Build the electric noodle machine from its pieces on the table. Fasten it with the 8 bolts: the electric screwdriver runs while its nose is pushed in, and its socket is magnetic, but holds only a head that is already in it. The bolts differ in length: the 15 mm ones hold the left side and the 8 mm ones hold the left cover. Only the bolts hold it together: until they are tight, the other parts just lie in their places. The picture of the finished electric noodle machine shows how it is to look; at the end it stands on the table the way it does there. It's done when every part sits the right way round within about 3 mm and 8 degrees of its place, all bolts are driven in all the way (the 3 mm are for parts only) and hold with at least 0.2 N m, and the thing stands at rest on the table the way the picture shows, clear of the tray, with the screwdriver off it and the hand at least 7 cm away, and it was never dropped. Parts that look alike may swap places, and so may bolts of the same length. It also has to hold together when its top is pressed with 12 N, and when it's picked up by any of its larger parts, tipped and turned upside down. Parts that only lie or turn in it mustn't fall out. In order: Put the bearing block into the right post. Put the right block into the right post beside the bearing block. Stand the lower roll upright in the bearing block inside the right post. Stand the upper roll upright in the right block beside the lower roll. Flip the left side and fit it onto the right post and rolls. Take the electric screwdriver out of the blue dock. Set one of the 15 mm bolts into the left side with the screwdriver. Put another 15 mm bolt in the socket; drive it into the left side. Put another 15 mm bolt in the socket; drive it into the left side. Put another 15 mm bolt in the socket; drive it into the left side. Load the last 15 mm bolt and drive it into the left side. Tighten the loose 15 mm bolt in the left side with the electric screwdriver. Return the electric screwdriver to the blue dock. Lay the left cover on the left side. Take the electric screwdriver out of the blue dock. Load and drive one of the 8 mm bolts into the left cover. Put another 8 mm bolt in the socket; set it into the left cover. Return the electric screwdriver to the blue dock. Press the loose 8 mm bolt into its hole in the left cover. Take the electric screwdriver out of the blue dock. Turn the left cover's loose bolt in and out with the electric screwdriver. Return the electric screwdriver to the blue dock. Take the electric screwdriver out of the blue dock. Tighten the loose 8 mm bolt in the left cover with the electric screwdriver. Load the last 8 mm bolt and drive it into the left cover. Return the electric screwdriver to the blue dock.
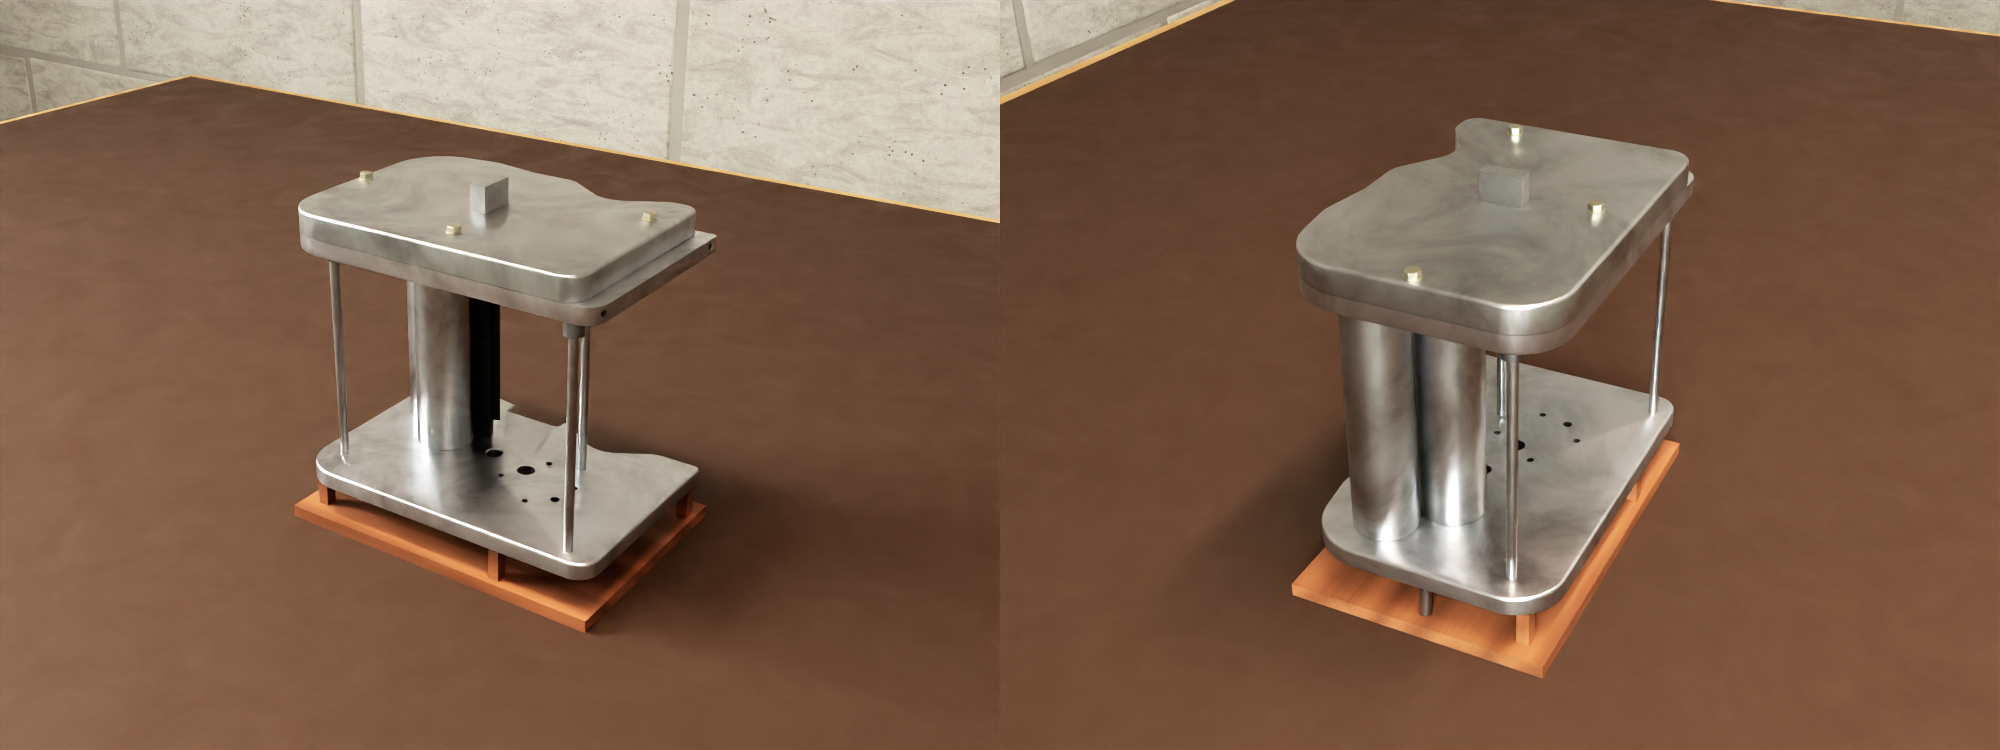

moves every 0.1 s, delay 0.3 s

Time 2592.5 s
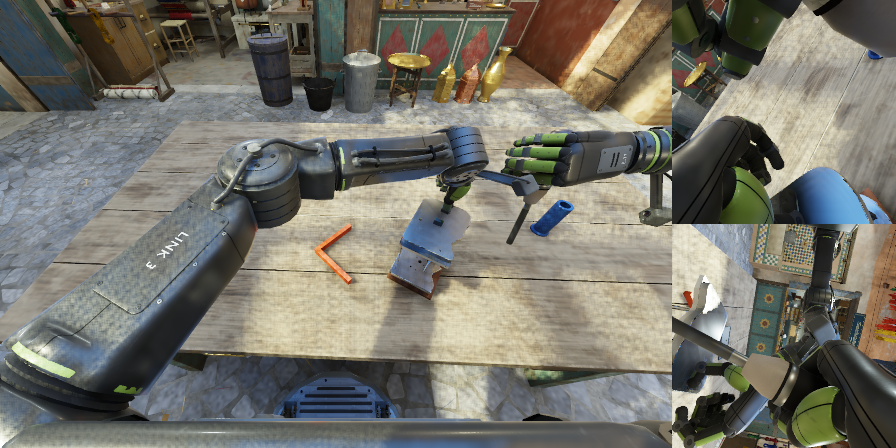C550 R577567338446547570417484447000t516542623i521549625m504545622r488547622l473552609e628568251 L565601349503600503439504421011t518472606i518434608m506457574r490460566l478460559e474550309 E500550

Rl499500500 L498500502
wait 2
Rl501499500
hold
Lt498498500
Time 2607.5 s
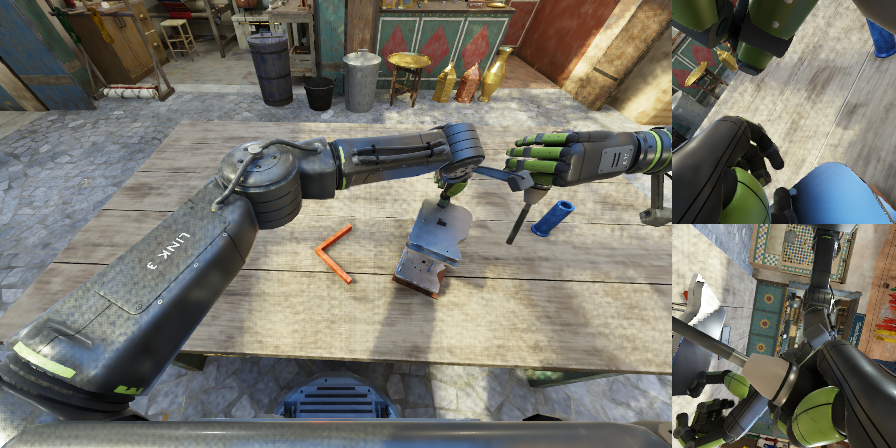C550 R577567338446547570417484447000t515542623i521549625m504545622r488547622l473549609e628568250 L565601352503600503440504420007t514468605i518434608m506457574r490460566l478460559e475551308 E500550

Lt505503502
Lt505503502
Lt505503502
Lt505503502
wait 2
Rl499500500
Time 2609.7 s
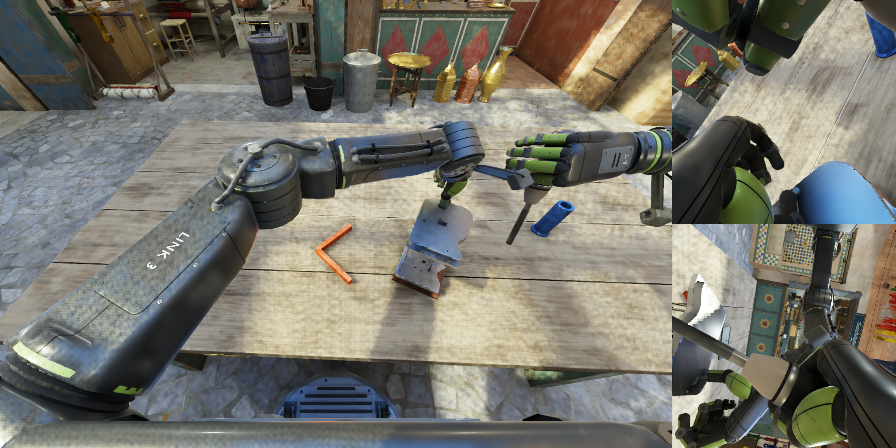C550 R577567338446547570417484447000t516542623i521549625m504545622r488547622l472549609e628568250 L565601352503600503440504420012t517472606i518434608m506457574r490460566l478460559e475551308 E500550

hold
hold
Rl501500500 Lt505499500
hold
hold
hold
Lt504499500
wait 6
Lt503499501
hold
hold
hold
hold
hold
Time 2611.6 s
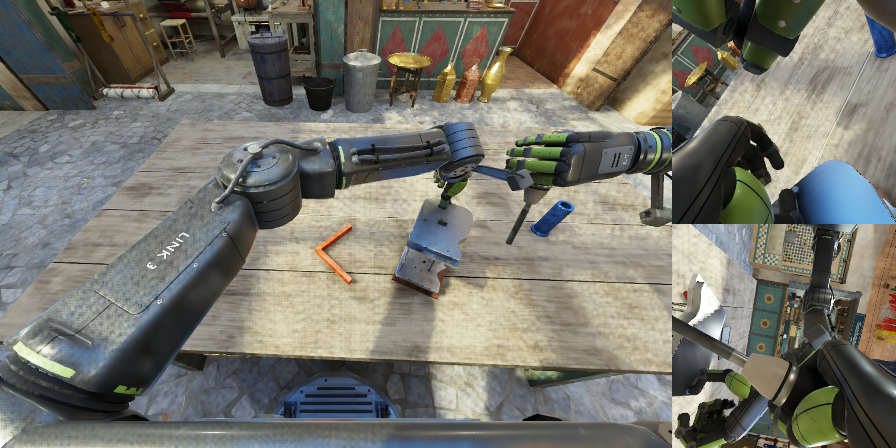C550 R577567338446547570417484447000t516542623i521549625m504545622r488547622l473549609e628568250 L565601352503600503439504421011t517471606i518434608m506457574r490460566l478460559e475551309 E500550

hold
Rl500499500
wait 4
Rl502499499
hold
hold
Rl500501500
Lt505499501
hold
Rl501500500
hold
hold
hold
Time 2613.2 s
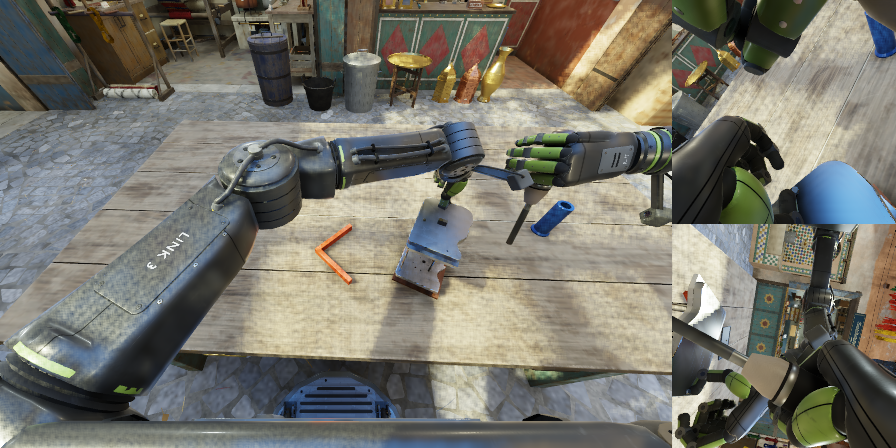C550 R577567338446547570417484447000t516542623i521549625m504545622r488547622l473550609e628568250 L565601352503600503440504420011t517472606i518434608m506457574r490460566l478460559e475551308 E500550

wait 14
Lt505499500
hold
hold
hold
L502500496
hold
hold
Lt504499501
hold
hold
hold
hold
hold
hold
hold
Rl499500500
hold
hold
Rl502499500
L502499496
L502497496t504500501
L502495496
Rl500499500 L502491496
L502485495
L502479495
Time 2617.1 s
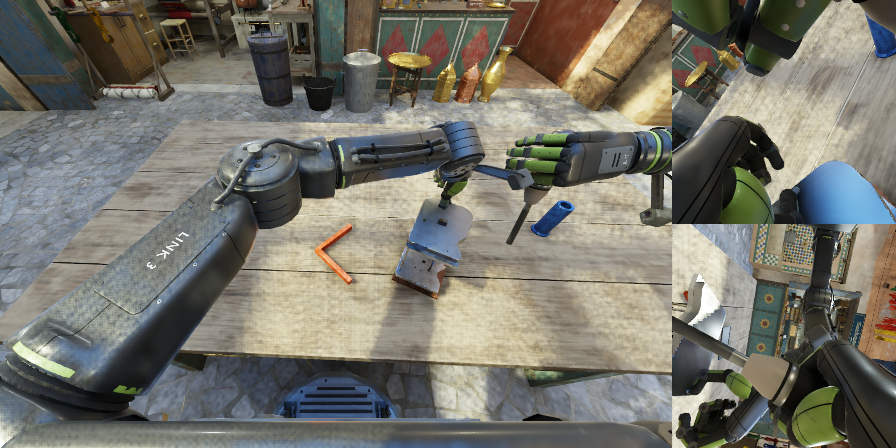C550 R577567338446547570417484447000t516542623i521549625m504545622r488547622l473550609e628568250 L565600352503600503440504420011t518472607i518434608m506457574r490460566l478460559e475551308 E500550

L501476496t502498498
Rl501499499 L499481499t498499499
L498486501t497500500
L498491500t497500500
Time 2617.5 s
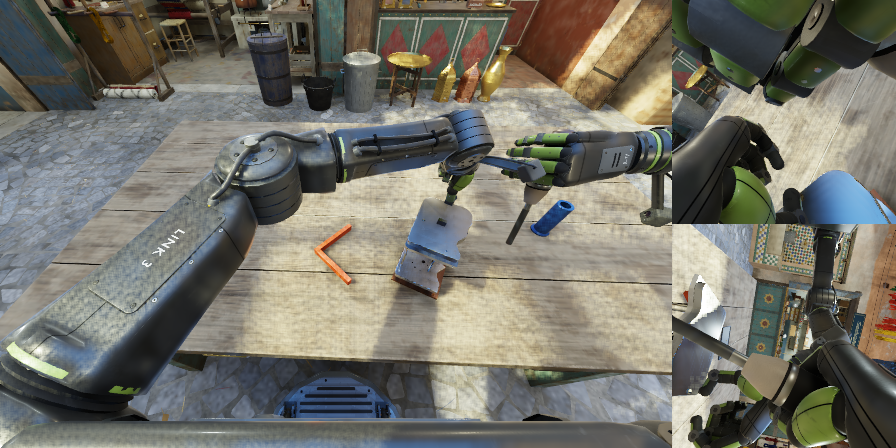C550 R581566338445547569418484446000t516542623i521549625m504545622r488547622l472549609e633566251 L569593351503600503440505420011t521472607i518434608m506457574r490460566l478460559e479547307 E500550

Rl501500500 L498495499
hold
hold
hold
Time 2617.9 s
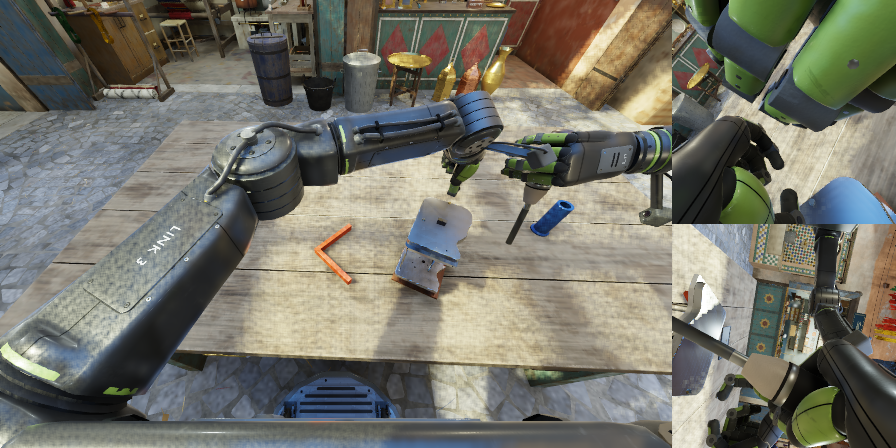C550 R577567338446547570417484447000t516542623i521549625m504545622r488547622l472549608e628568250 L565590352503600503440504420011t518471607i518434608m506457574r490460566l478460559e475546308 E500550

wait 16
Rl499500500
hold
hold
Rl502499500
hold
hold
hold
Rl500499500
hold
hold
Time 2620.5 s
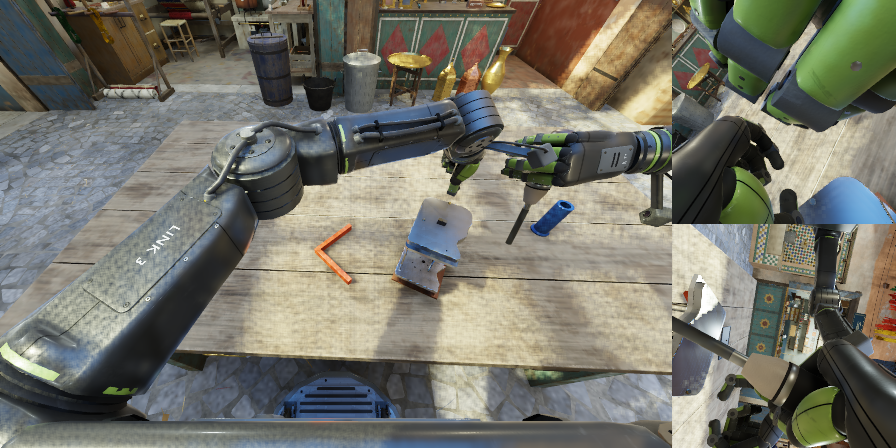C550 R577567338446547570417484447000t516542623i521549625m504545622r488547622l472549609e628568250 L565590352503600503439504421011t518471607i518434608m506457574r490460566l478460559e475546308 E500550

hold
Rl502499499
hold
hold
Rl500501500
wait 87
Rt509524489
hold
hold
hold
hold
hold
hold
hold
hold
hold
hold
hold
hold
hold
hold
hold
hold
hold
hold
R501498499500501499500
R506498500500502499500
R513498502501504499500
R521500505502507498500
R530501509503510498500
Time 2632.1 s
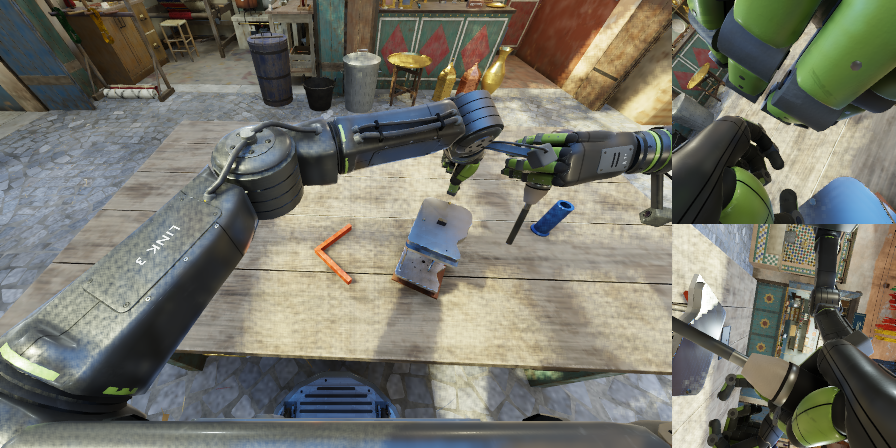C550 R577567338446547570417484447000t516542623i521549625m504545622r488547622l472550609e628568250 L565590352503600503439504421011t518471607i518434608m506457574r490460566l478460559e475546308 E500550

R537502512504512497500
R542502514504513497500
R544501514504514497500e498508499
R545501513504514497500
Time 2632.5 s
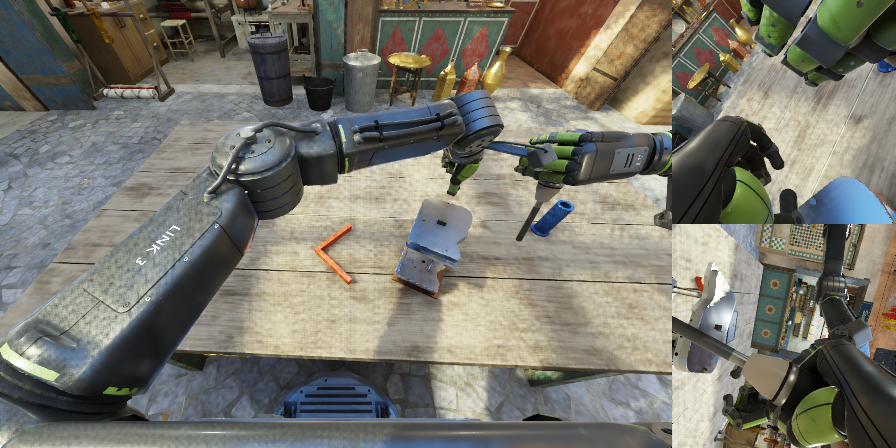C550 R587568341454545577412487455000t516542623i521549625m504545622r488547622l472550609e629565247 L565590352503600503439504421011t518471607i518434608m506457574r490460566l478460559e475546308 E500550

R546502513504514497500
R546501513504514496500
R544499514504514496500
R543499515504514497500
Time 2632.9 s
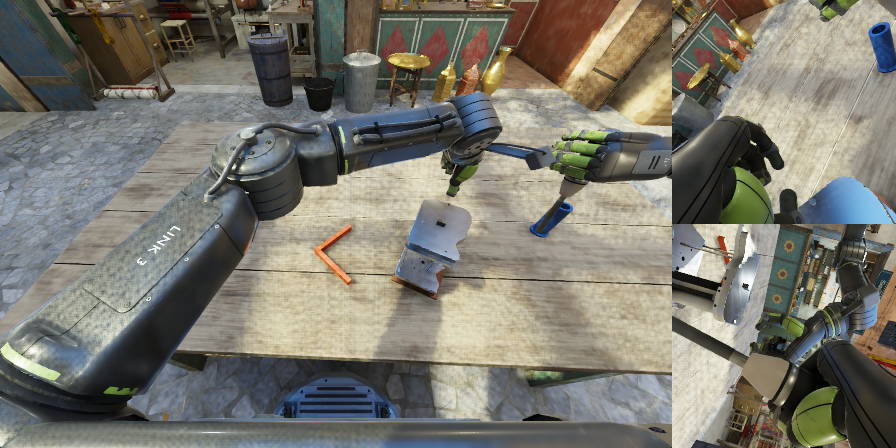C550 R608569350471541586404493472000t516542623i521549625m504545622r488547622l472550609e631566248 L567589353503600503440505420011t518471607i518434608m506457574r490460566l478460559e477545309 E500550

R543501515504514497500
R544502514504515497500e498502511
R542502514505515497500
R541501514505514497500
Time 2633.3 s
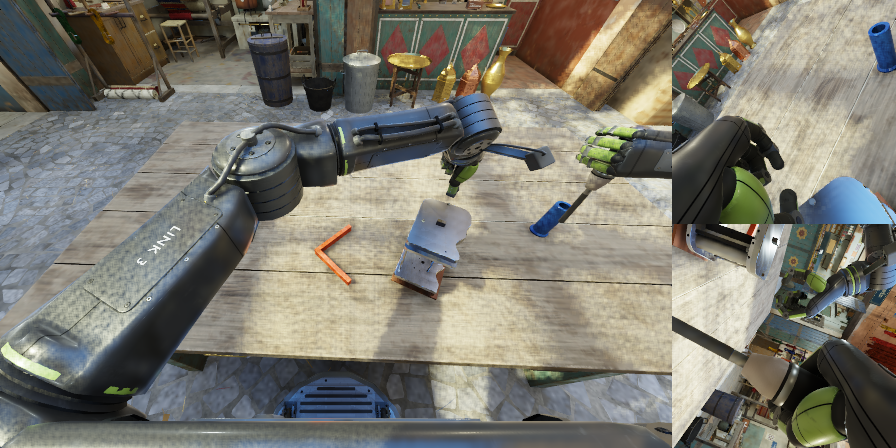C550 R629570357491536593400498491000t516542623i521549625m504545622r488547622l472550609e630568250 L567589353503600503440504420011t518471607i518434608m506457574r490460566l478460559e477545309 E500550

R537500514504512497500
R530500512502510498500l500501500
R520500508501508498500
R511498504501505499500
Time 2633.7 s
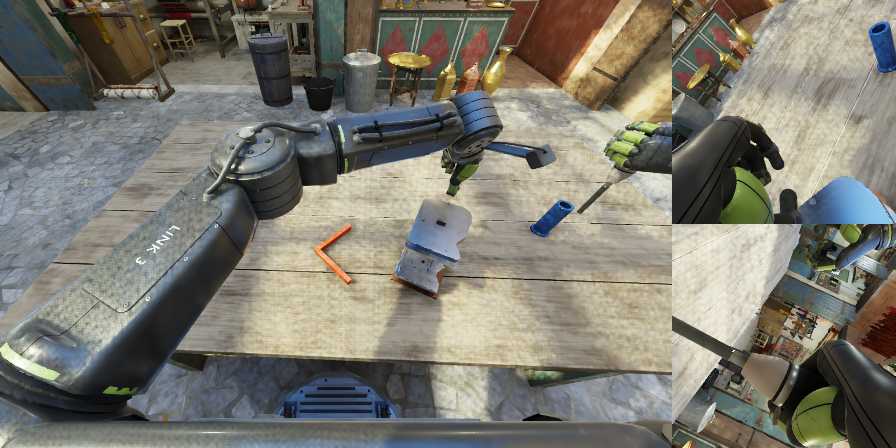C550 R649571364512529595401502512000t516542623i521549625m504545622r488547622l472550609e629569256 L567589353503600503440504420011t518471607i518434608m506457574r490460566l478460559e476544309 E500550

hold
hold
R498498498
hold
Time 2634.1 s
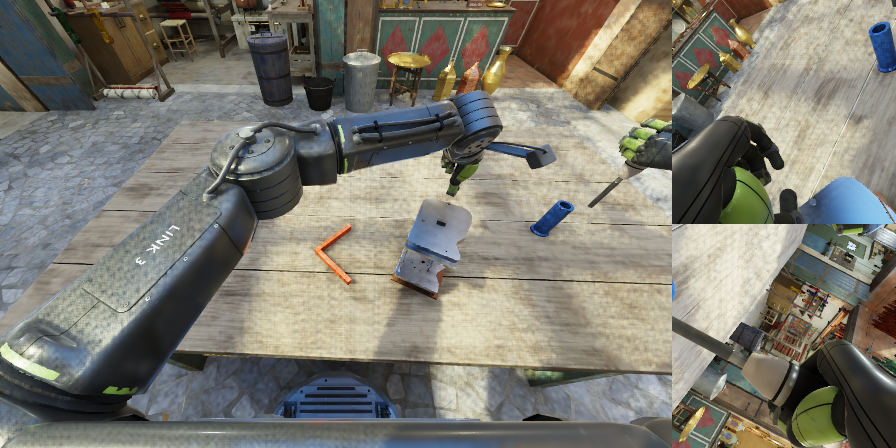C551 R659572363523526594403503523000t516542623i521549625m504545622r488547622l472551609e627569257 L567589348503600503440504420011t518471607i518434608m506457574r490460566l478460559e476544303 E500550

Rt508524489
hold
hold
hold
hold
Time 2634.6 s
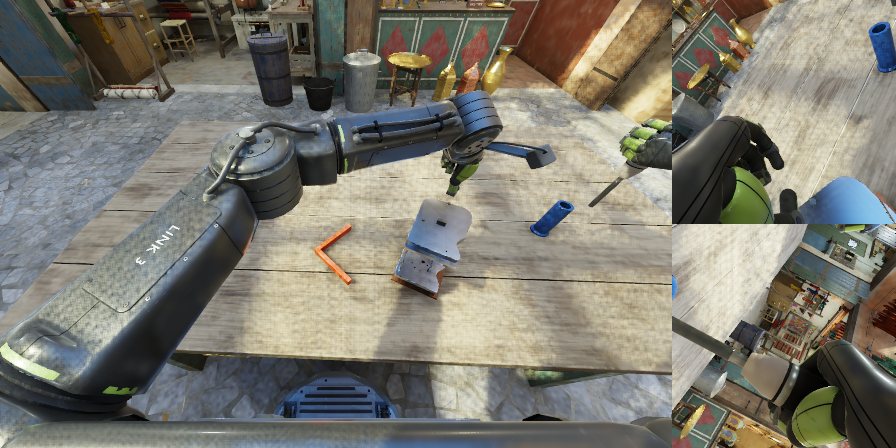C550 R660572368523526594403503523000t515542623i521549625m504545622r488547622l472551609e627569263 L567589353503600503440504420011t518471607i518434608m506457574r490460566l478460559e476544309 E500550

hold
hold
hold
hold
hold
hold
hold
hold
hold
hold
Rl501500500
hold
hold
hold
hold
hold
hold
Rl499500500
hold
hold
Rl501499500
hold
hold
hold
hold
hold
hold
hold
hold
hold
hold
Rl500499500
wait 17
Rl501499500
hold
hold
hold
Rl500499499
hold
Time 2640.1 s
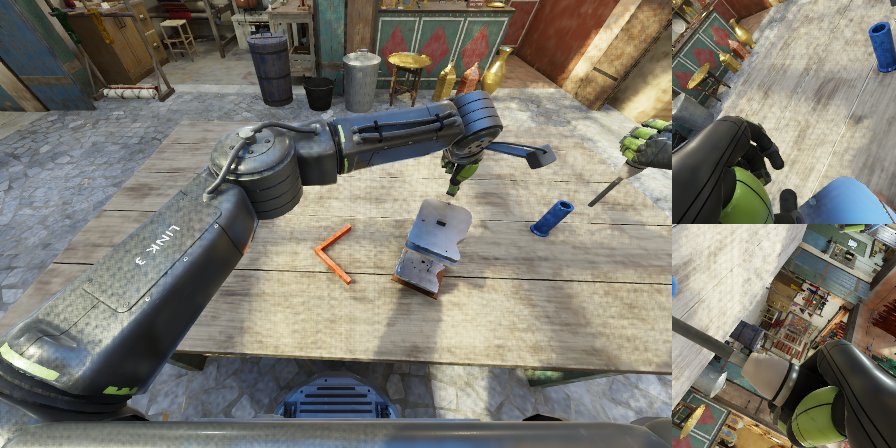C550 R660572368523526594403503523000t515542623i521549625m504545622r488547622l473551609e627569263 L567589353503600503440504420011t518471607i518434608m506457574r490460566l478460559e476544309 E500550

hold
hold
Rl501500500
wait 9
Rl499500500
hold
hold
R497497499l501500500
R495497500
R491497503
R487497505500501500500
R485497507501501500500
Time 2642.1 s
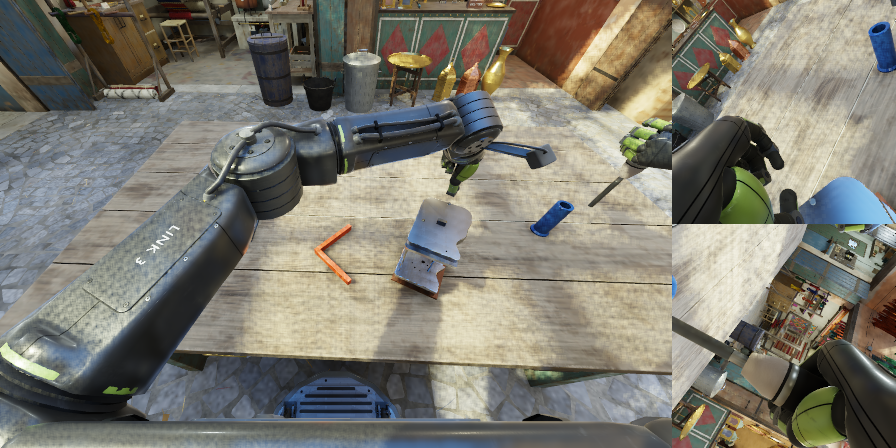C550 R660572368523526594403503523000t515542623i521549625m504545622r488547622l472551609e627569263 L567589353503600503440504420011t518471607i518434608m506457574r490460566l478460559e476544309 E500550

R485498507e499502502
R487500506
R491503504500499499500
R494507502
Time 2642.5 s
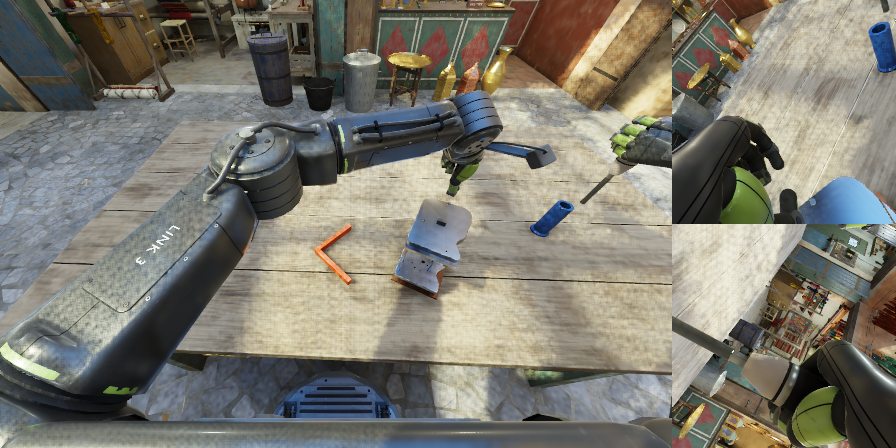C550 R656572371524525594403503524000t515542623i521549625m504545622r488547622l472551609e626570262 L567589353503600503440504420011t518471607i518434608m506457574r490460566l478460559e476544308 E500550

R496508499500500500500
R498508498
R498508498
R498508498
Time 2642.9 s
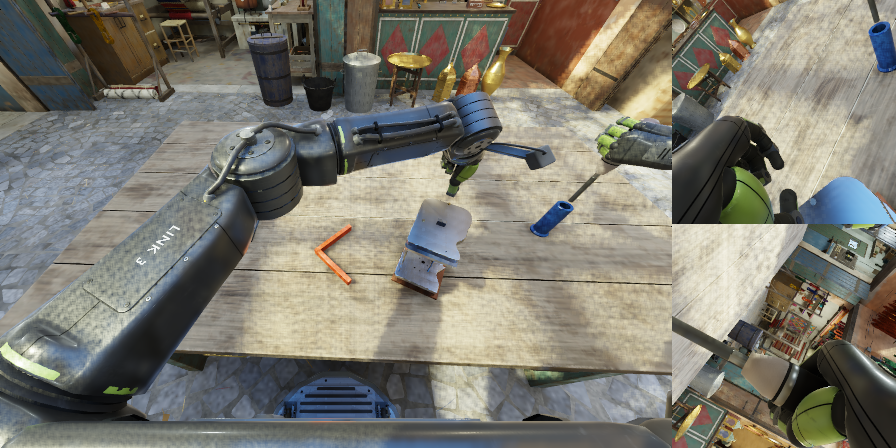C550 R652574374523525594403504523000t515542623i521549625m504545622r488547622l472551609e626572263 L567589353503600503440504420011t518471607i518434608m506457574r490460566l478460559e477545309 E500550

R498506498
R498503498
R498500498
hold
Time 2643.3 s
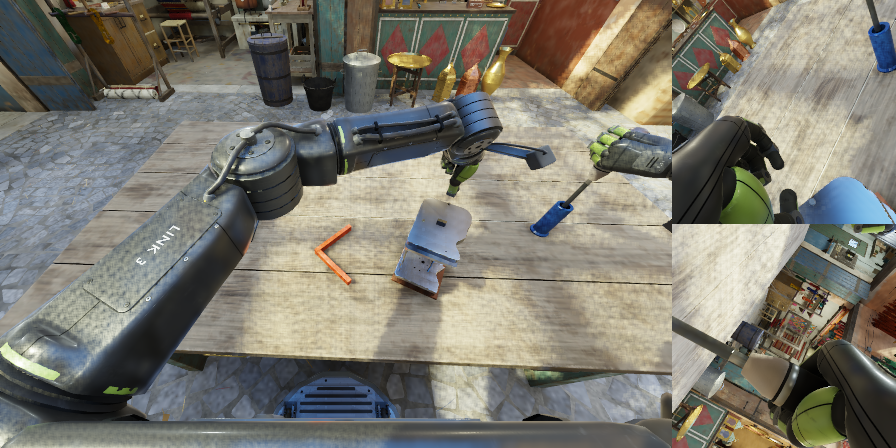C550 R652579374524524594403503523000t515542623i521549625m504545622r488547622l472551609e625574262 L567589353503600503440504420011t518471607i518434608m506457574r490460566l478460559e476544309 E500550

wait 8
R499501498
R499504498
R498510498
R498514499
